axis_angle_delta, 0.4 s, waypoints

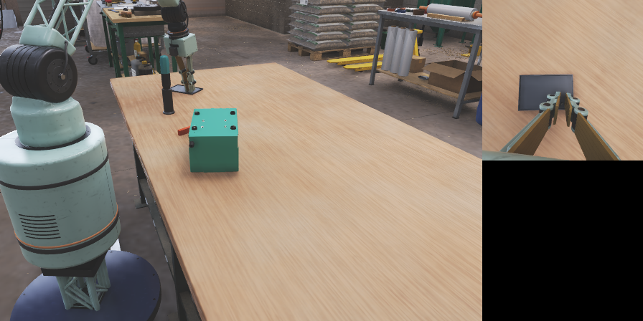R 779 -257 30, 17 -10 -98, -54 -84 0, 13. Base. Camera -928 -573 538, 89 4 -46, 5 -100 0

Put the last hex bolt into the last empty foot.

position: 0.0 0.0 1.0; rotation: 0.00 0.00 -1.00 1.5; gripper: 1.7
